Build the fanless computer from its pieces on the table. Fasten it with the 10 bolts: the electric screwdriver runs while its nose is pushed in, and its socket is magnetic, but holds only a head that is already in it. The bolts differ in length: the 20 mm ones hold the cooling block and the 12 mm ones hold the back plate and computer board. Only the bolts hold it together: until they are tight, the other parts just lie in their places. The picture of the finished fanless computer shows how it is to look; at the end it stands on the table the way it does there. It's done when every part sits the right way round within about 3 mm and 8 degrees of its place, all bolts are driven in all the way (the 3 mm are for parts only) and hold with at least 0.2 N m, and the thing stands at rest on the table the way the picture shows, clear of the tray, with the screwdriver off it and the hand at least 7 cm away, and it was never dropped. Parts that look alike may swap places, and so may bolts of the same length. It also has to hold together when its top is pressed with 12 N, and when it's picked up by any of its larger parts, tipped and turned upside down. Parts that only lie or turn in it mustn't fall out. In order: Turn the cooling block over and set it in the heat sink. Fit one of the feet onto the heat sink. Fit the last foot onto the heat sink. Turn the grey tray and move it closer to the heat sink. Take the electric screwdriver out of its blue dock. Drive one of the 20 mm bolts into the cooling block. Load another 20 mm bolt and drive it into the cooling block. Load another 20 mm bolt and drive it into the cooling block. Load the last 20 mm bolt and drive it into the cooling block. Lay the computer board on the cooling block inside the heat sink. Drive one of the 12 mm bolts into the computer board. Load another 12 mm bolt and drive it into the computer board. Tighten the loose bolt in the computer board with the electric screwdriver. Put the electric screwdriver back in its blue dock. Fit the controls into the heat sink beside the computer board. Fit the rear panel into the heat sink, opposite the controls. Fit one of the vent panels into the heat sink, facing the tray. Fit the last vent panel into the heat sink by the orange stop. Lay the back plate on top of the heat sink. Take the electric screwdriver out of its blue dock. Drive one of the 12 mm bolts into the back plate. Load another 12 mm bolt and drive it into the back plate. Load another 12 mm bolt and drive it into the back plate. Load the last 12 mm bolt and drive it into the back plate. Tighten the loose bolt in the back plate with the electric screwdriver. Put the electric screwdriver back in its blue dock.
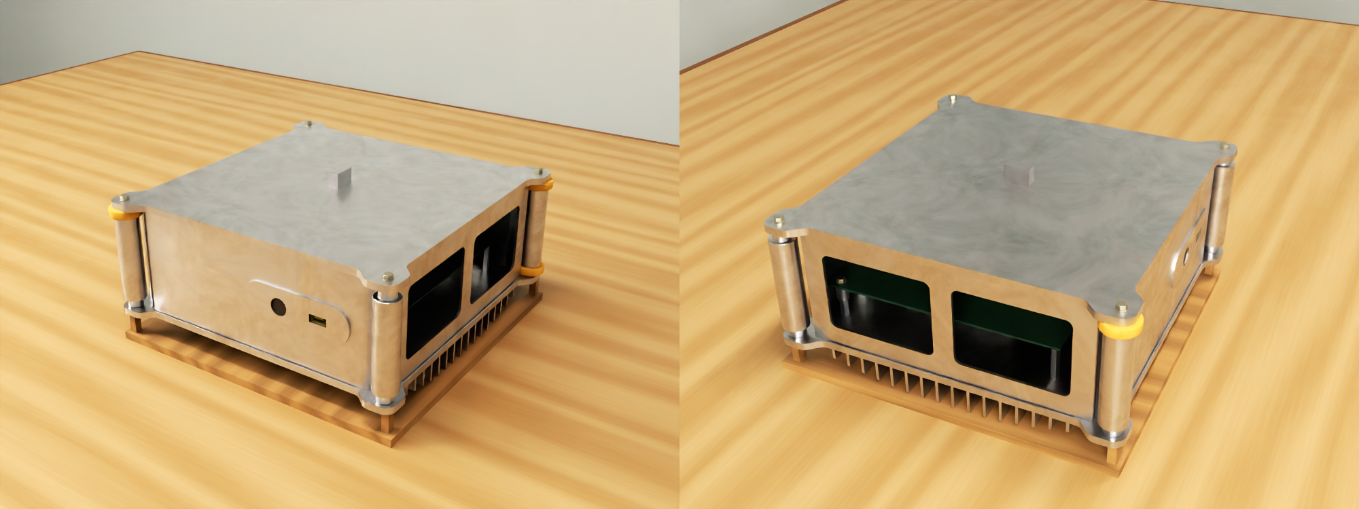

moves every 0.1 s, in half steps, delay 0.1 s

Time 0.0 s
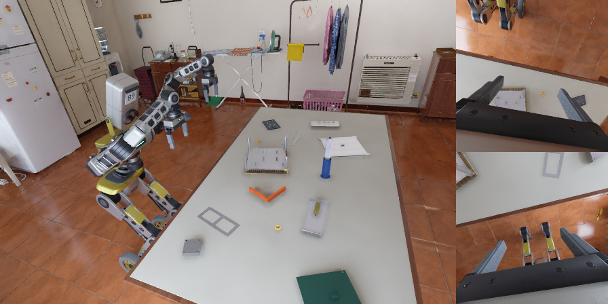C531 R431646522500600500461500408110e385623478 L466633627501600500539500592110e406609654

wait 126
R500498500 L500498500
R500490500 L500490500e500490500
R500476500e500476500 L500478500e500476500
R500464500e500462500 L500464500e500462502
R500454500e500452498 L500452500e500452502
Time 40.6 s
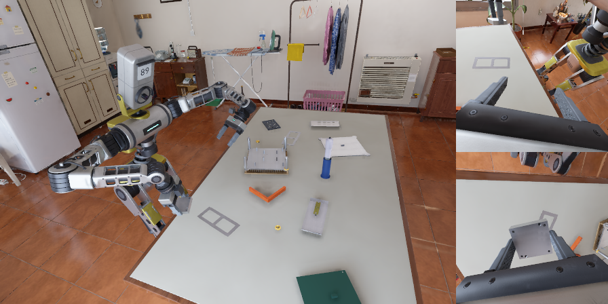C531 R439677451523594527516470594067e358617423 L481659536432558455446502584096e480620623

R489424577531514485500e456500504 L500504460462496562500
R497428581535514485500 L503502464465498555500
R506436586539516482500 L504502474474500543500
R513442591540518480500 L502502482483500530500
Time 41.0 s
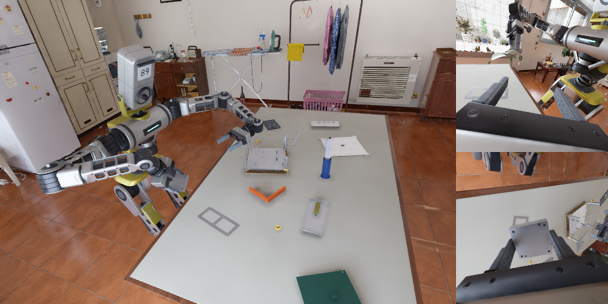C531 R437662468536582544521447582067e348617424 L481660528418511444443501582093e484633615

R525454594542520478500 L501500490491500515500
R537466595544522476500e512500497 L500500498496500504503
R551480592544522476500 Le500500500
R558490587540522476500e556484497
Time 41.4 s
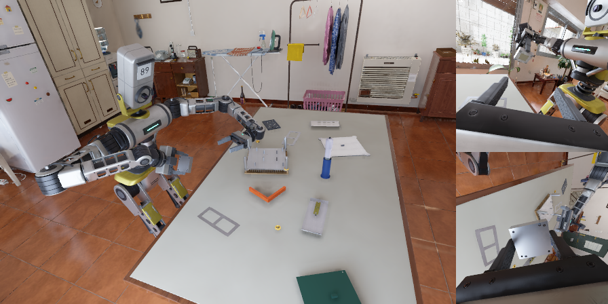C531 R443653488556558559521421558067e347618423 L482659526418499443443501582096e485638611

R548498564531518483500 L502502500502500500496
R528498540519510488500 L502496500500500500500
R519504530513504493500e548434520
R518504522512504495500e556394539
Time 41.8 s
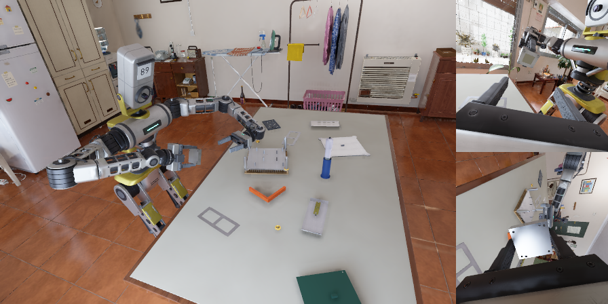C531 R451653500568539562517409539067e357614424 L482659526418499443443500582092e485638611

R519504512508506495500
R515504513508506495500e543452528
R517504512509508493500
R526508524513508491500e560498515
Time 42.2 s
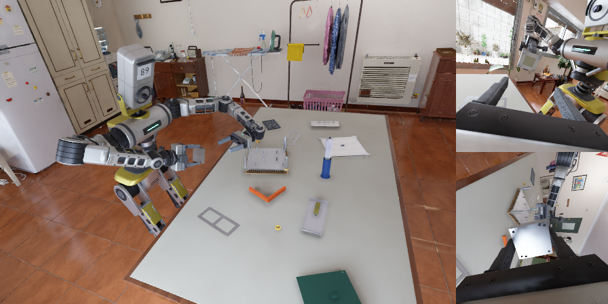C531 R455654504572532562515406532067e368597431 L482659526417499443443500583092e485638611

R546516546523510486500e593538509
R564520558531512483500e611582504 L500502500
R564522558533514483500e599610503
R553518549529512483500e573612505
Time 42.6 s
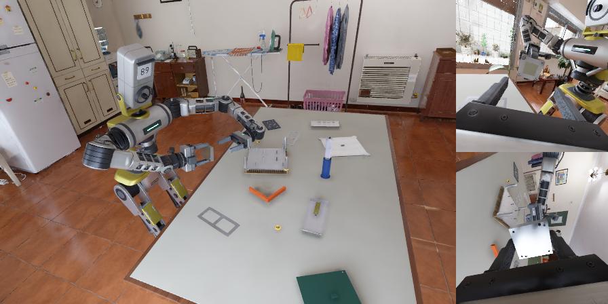C531 R466657514579514560507401514067e386604433 L482660526418499443443500582092e485638611

R535512535521506488500e543590506
R520506518511504493500 L494498497
R507500507506502495500 L481498490
L470498483
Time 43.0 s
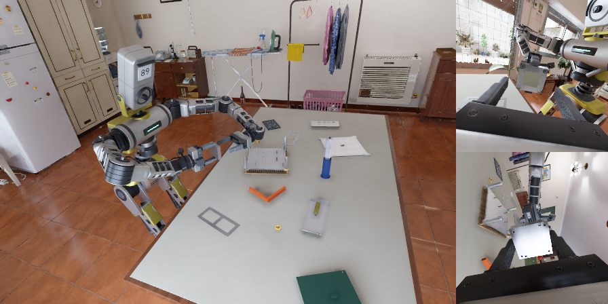C531 R473660520582501557500400501067e398622434 L481660525418499443443500582092e485638612

R500498500 L464500477
L464500475
L470498481
L479498486
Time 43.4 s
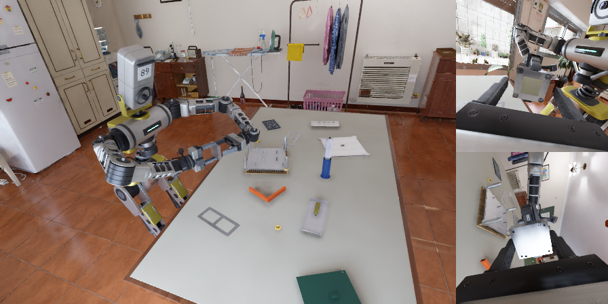C531 R473660520582500557500400500067e398623434 L473659521417499444444500583092e485639612

hold
L498500498500500500463
L500500500
hold
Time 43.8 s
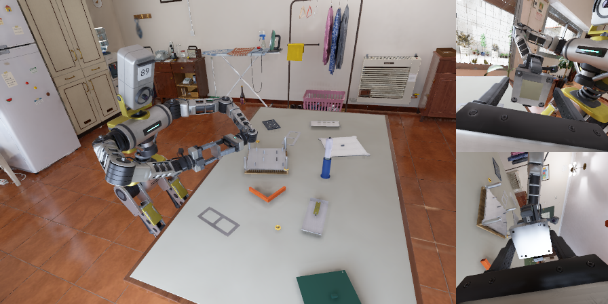C531 R473660520582500557500400500067e398623434 L471659519417499444444500583074e485639612

hold
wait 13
R502500500500500500515
hold
R500500500
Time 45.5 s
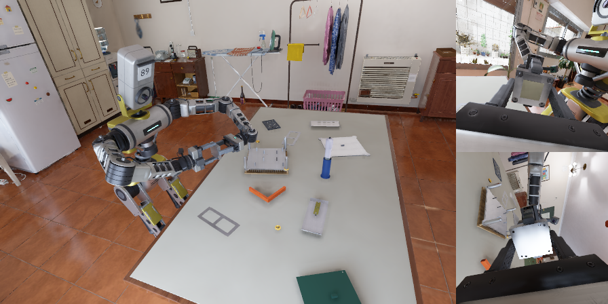C531 R473660520582500557500400500073e398623434 L472659519418499443443500582067e485639612

hold
hold
Re491522491
Re478552482
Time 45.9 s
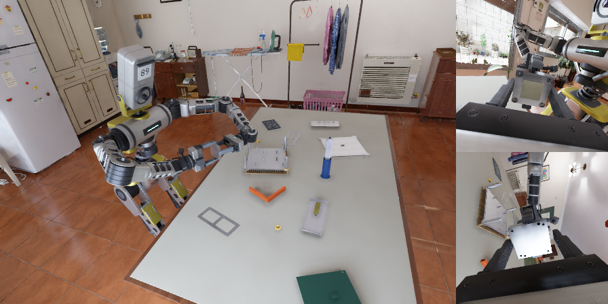C531 R473660520582500557500400500082e398623434 L471659519417499444444500583067e485639612

Re470566481
Re468568485
Re471566491
Re473562494
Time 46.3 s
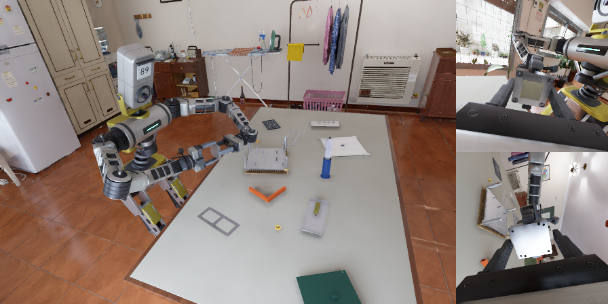C531 R473660520582500557500400500082e393635431 L471659519417499444444500583067e485638611

Re476560498
Re476556502
Re478552504
Re480550506
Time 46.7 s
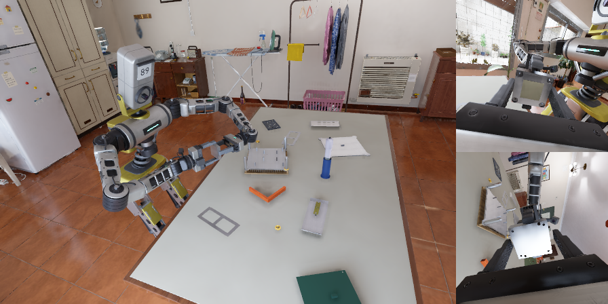C531 R473660520582500557500400500082e387648430 L471659519417499444444500583067e485638611

R498502498e482536506
R494500497
R485498491
R481500486
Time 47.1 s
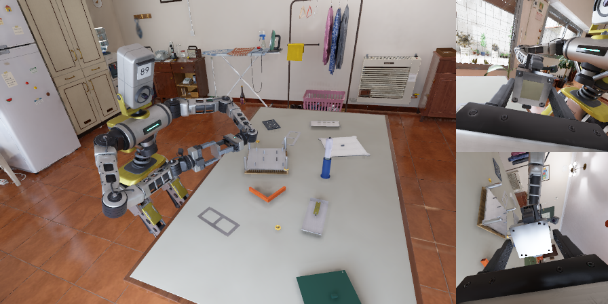C531 R472660520582500557500400500082e384655431 L472659519417499443443500583067e485638611

R474500480 L509498505508496501500
R466500479 L521496514520488500500
R460500476 L538494525534478501500
R455498472498498500500 L553492533549468504500
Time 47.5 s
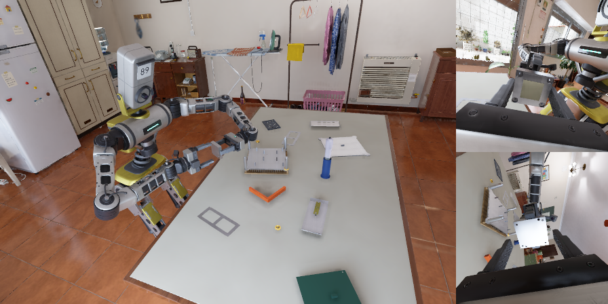C531 R467660516582500557500400500082e376655429 L474659521420503440440494580067e484636614

R448492461486492499500 L566492540555458507500
R439484449470482499500 L573492545551450509500
R445478449459474496500 L571496546547450510500e467462559
R462474459455468494500 L564502542543454510500
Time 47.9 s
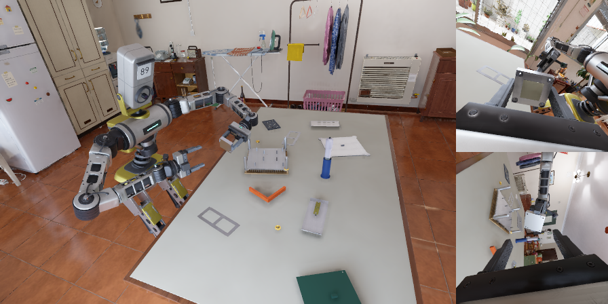C531 R455658507579506562499401511082e361646424 L487658529439526425422465551067e479628627

R475474466453464494500e475418492 L562508540541456510500
R477472464451458493500 L566518544545454510500e478478526
R472468458449452491500 L573522549549450511500
R470466457451446487500 L573528553551448513500
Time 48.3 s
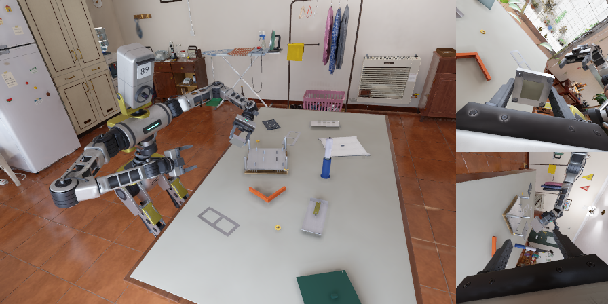C531 R448653499561526575487410542082e353630422 L501660538464548420414449508067e474622635

R470468457453442486500 L572538558553448513500
R470476455455442486500 L570546560556450515500e507490489
R469482453452444484500 L568554562556452515500
R469490451450446483500 L566564562556452515500e523496462
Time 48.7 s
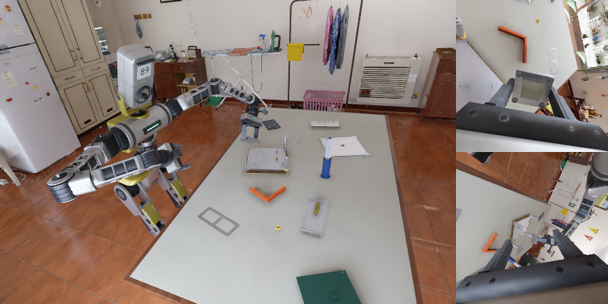C531 R441646489533550580457432560082e355625422 L516668551485575436427448456067e473618635

R469498449448448481500e522472504 L564568558556454515500
R473504446448450481500 L562570557553454513500e533504443
R477508444446450481500 L559568555551454507500
R479516444446452481500 L557570555547456504500e529526443
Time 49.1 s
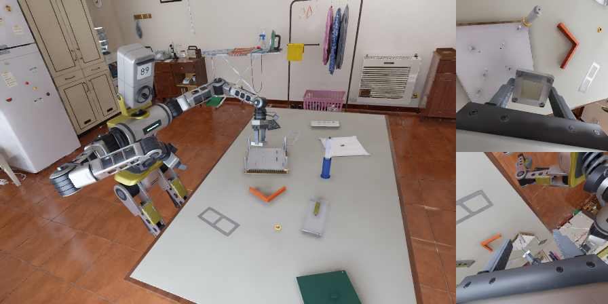C531 R435645478513575565427463558082e360619423 L530682563493594467454468417067e479617625

R479518442446454481500 L555558547540460498500
R479522442446450485500e500478504 L537546535530470495500
R479520444447448491500 L524528522520480496500e512514473
R479520448451452496500 L509516511510490499500
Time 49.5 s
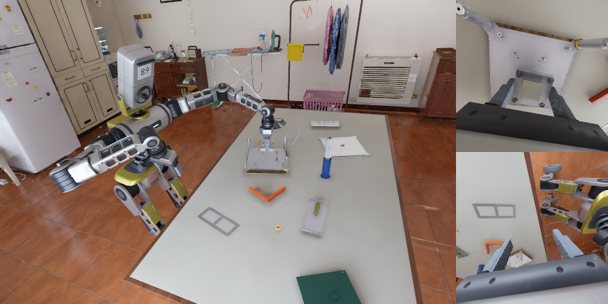C531 R430649465507594534407494536082e361615423 L542694574499600495481495402067e484621614

R478520454456456502500 L502506504
R483514465468468503500
R490506477480480504500
R495504488490490503500
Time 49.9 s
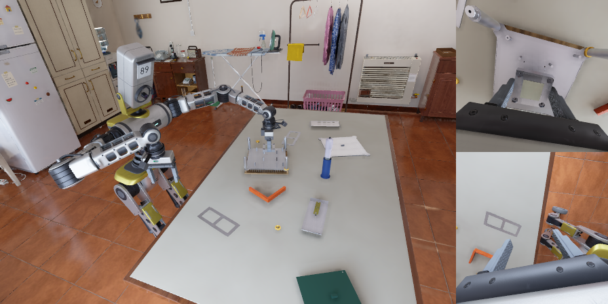C531 R426653456501600504400501505082e361613424 L543696576500600500486499401067e485622613

hold
hold
hold
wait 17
L502504500500496500500
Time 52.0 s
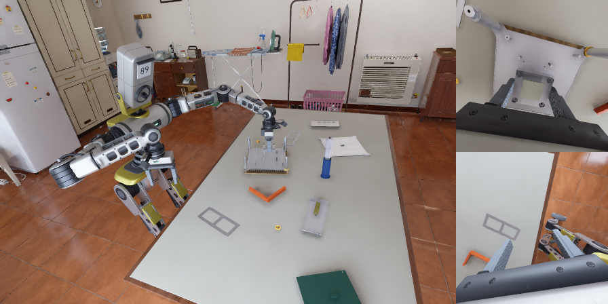C531 R425654454500600500400500501082e362613424 L543696575499600499485499401067e485622613

L504512500500490498500
L508522499500484498500
L510530499500482498500
L508534499500488498500
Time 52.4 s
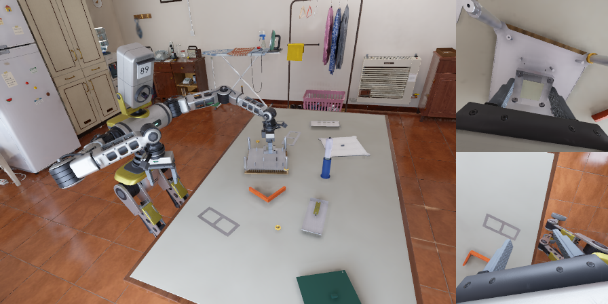C531 R425654454500600500400500501082e362613424 L544700575500600499494499400067e485624612

L504532500
L502526502500508500500
L500522500500518500500
L498516500500518500500
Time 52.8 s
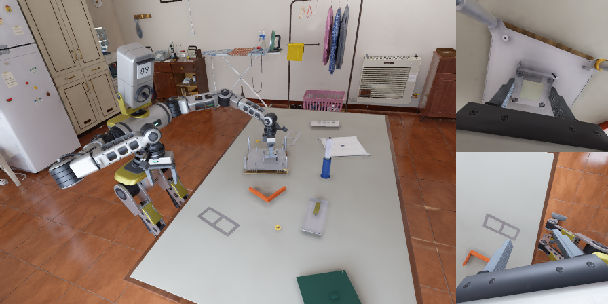C531 R425654454500600500400500501082e362613424 L545707575501600499493499400067e486627610

L498510500500514500500
L500506500500508500500
L500504500
L500504500
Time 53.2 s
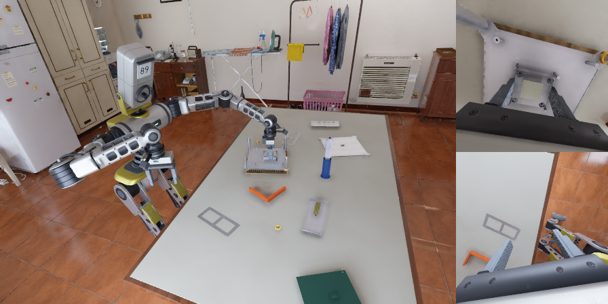C531 R425654454500600500400500501082e362613424 L545709575501600499485499401067e486629609

L500504500
L500502500
L500500500
hold
L500500502500498500500
L500500502500496500500
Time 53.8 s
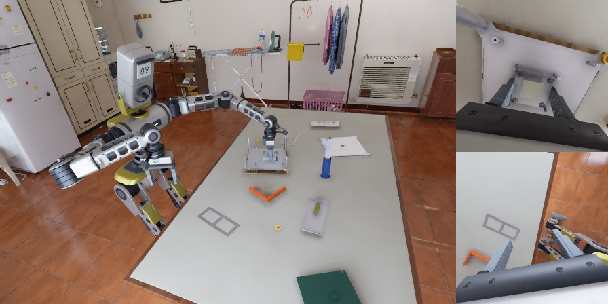C531 R425654454500600500400500501082e362613424 L545710575501600499485499401067e486630609

L498498502
hold
L496500502
L496500500502500500500
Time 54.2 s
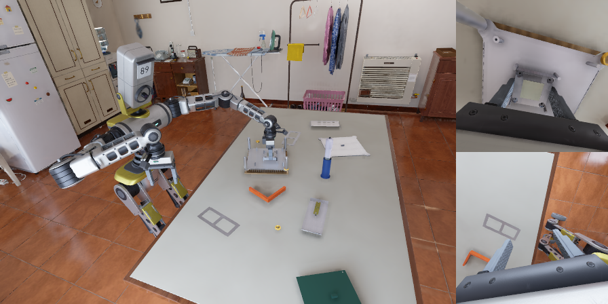C531 R426654454500600500400500501082e362613424 L545710575501600499486499401067e486629610

L498500498502502500500
L498502498500502502500
L500502498500504502500
L502500500
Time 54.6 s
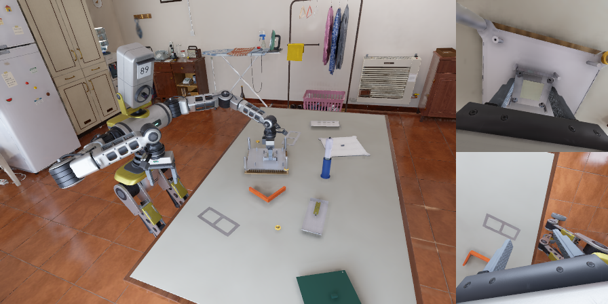C531 R425654454500600500400500501082e362613424 L545710575501600499484499401067e486629609

hold
L502500502
L502500504
L500500504500498500500
hold
L498500502500498500500
